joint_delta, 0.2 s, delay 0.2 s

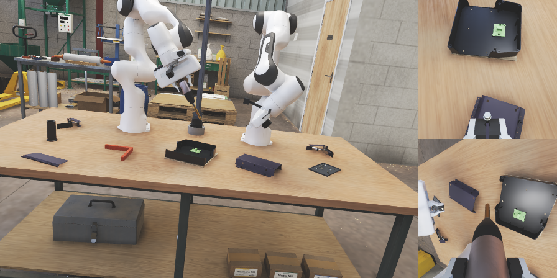R joints 26 -20 9 146 44 36 16, 439 -57 336, 12 53 -84, -19 -82 -54, 37. L joints -20 -4 23 148 51 57 43, 453 247 192, -15 -62 -77, -97 23 0, 2. Camera 1781 46 527, -95 2 -30, -1 99 10

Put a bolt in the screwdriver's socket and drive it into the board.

R549574547441568420516490 L500500500500500500500502
